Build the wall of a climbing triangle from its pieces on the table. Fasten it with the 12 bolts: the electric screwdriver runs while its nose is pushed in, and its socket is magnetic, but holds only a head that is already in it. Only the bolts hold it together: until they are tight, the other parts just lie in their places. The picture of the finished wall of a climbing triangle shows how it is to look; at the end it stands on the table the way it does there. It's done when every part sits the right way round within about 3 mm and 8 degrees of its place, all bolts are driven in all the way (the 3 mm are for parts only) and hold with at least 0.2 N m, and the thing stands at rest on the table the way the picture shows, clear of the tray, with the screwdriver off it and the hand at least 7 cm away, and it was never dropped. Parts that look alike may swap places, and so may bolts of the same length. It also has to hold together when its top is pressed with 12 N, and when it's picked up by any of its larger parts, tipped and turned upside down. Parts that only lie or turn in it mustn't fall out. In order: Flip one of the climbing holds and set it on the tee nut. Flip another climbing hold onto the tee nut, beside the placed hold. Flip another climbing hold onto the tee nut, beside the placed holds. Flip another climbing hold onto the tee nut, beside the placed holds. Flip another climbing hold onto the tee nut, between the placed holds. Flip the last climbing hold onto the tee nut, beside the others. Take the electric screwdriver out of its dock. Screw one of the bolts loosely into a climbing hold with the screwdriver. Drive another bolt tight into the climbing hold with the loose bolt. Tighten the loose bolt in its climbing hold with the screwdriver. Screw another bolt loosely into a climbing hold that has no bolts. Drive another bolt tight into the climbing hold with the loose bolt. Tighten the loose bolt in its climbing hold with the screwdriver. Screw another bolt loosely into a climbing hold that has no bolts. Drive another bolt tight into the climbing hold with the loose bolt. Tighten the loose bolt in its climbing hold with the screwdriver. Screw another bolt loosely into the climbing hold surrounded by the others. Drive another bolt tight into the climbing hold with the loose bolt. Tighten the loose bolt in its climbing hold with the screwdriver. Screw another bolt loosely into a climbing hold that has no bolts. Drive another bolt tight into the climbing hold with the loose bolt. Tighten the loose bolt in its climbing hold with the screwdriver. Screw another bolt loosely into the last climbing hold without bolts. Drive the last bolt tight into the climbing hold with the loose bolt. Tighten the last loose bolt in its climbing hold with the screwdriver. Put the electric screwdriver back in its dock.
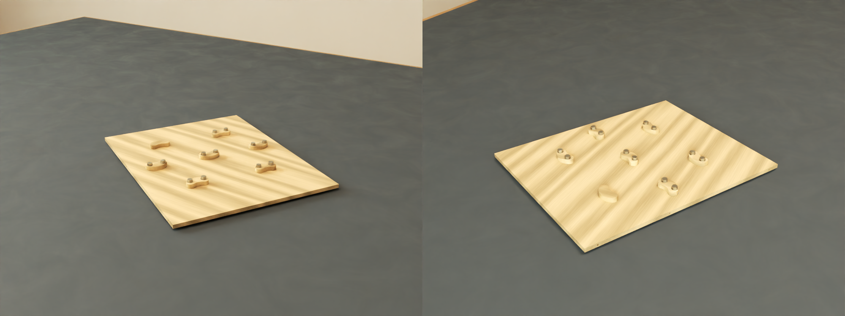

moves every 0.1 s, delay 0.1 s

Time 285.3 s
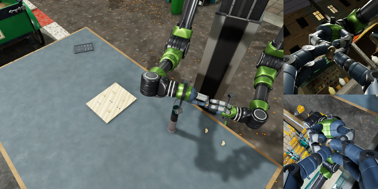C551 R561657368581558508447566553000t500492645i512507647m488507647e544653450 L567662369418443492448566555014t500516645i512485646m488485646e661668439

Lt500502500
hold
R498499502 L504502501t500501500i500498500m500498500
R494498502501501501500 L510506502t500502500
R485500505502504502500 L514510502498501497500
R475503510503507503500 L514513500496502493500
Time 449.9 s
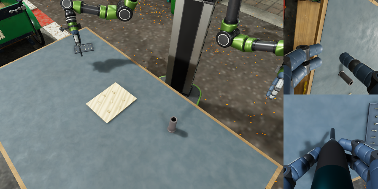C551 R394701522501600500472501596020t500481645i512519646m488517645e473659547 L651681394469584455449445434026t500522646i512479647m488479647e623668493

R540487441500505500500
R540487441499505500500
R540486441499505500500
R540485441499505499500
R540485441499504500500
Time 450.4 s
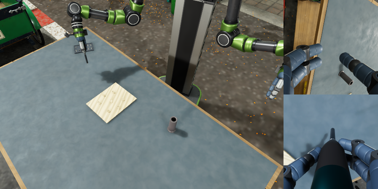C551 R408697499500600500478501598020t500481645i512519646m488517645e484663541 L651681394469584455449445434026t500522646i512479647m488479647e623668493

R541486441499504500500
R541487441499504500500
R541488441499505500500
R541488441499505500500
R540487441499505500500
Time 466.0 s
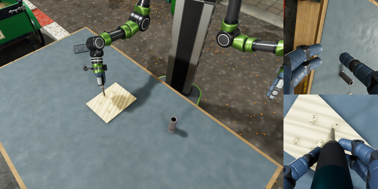C551 R440712443501600498494502600020t500481645i512519646m488517646e495664527 L651682394468584455449445434026t500522646i512479647m488479647e623668493

R500505502
hold
hold
R500504501
hold
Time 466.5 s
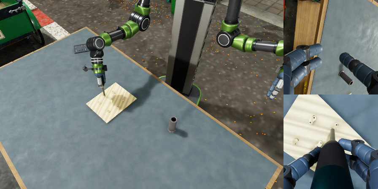C551 R440713443501600498493502600020t500481645i512519646m488517646e495664527 L652682394468584455449445434026t500522646i512479647m488479647e623668493

R500504502
hold
R501505502
hold
hold
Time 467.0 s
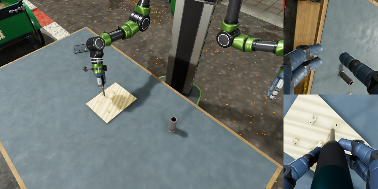C551 R440713443501600498493502600020t500481645i512519646m488517646e495664527 L652682394468584455449445434026t500522646i512479647m488479647e623668493

hold
hold
hold
hold
hold
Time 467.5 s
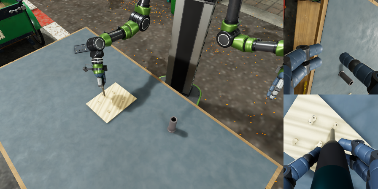C551 R440713443501600498493502600020t500481645i512519646m488517646e495664527 L651682394468584455449445434026t500522646i512479647m488479647e623668493

R500502502
R500500502
R500499502
hold
hold
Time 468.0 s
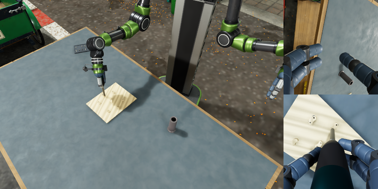C551 R440713443501600498493502600020t500481645i512519646m488517646e495664527 L651682394468584455449445434026t500522646i512479647m488479647e623668493

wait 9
Rm500484493
hold
hold
hold
hold
hold
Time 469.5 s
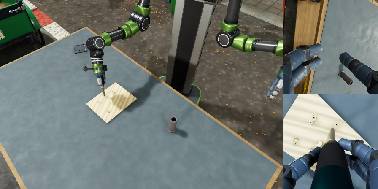C551 R440712443501600498493502600020t500481645i512519646m488517645e495664527 L651682394468584455449445434026t500522646i512479647m488479647e623668493

R501502501t500514495i500487495m500489496
Rt500504499i500496499m500497499
Rt500499500i500501500m500501500
Rt500498500i500502500m500502500
Rt500497500i500503500m500503500
Rt500496500i500504500m500505500
Rt500493500i500507500m500508500
Ri500505500
Rm500505501
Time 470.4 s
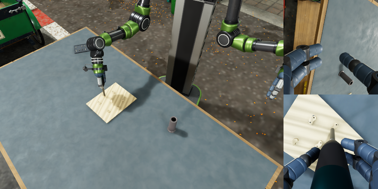C551 R440713443501600498494502600032t500475645i512525646m488523646e495664527 L651682394468584455449445434026t500522646i512479647m488479647e623668493

Rt500499500
hold
R499501502501500501500
R499501503502500502500
R499501503502500502500
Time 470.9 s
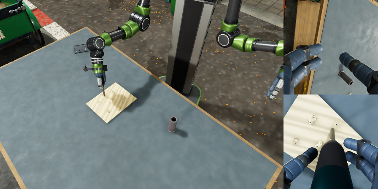C551 R440713443501600498494502600039t500471645i512528646m488528647e495664527 L651682394468584455449445434026t500522646i512479647m488479647e623668493

hold
R500502501501500501500
hold
hold
hold
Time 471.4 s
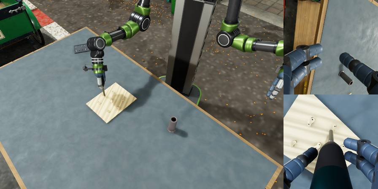C551 R440713443498600500494500600039t500471645i512528646m488528647e495664527 L651682394468584455449445434026t500522646i512479647m488479647e623668493

Rt500505500i500496500m500495500
hold
Rt500505500i500496500m500495500
Rt500505500i500496500m500495500
Rt500505500i500496500m500495500
Rt500499500i500496500m500495500
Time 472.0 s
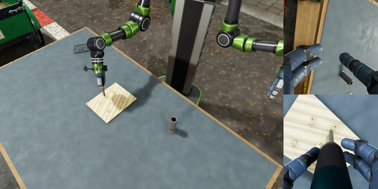C551 R440713443498600500494500600029t500477646i512523646m488522647e495664527 L651682394468584455449445434026t500522646i512479647m488479647e623668493

Rt500499500i500496501m500498500
Ri500496500m500500499
Rt500506498i500497499m500495498
Rt500515495i500491496m500488496
Rt500523491i500485494m500482494
Rt500523490i500483493m500481493
Rt500523490
hold
R500501502
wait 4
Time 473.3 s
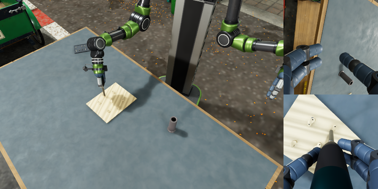C551 R440713443498600500494500600022t500479645i512519646m488518646e495664527 L651682394468584455449445434026t500522646i512479647m488479647e623668493

hold
hold
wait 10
Ri500484494
hold
hold
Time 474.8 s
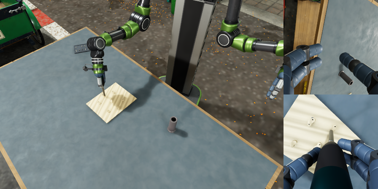C551 R440713443498600500494500600022t500479645i512519646m488518646e496664527 L651682394468584455449445434026t500522646i512479647m488479647e623668493

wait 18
R498502504499500498500
R494502509494500493500
R487503515487500487500
R481506522481500481500
R477507526477500477500
